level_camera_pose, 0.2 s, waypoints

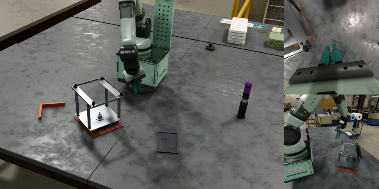R 8 805 1348, 18 95 26, 86 -28 43, 10. Camera 1026, 2 53 85, 100 -4 0
R502701587518595526586472543010

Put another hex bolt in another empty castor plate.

R509710582520594528560466572010
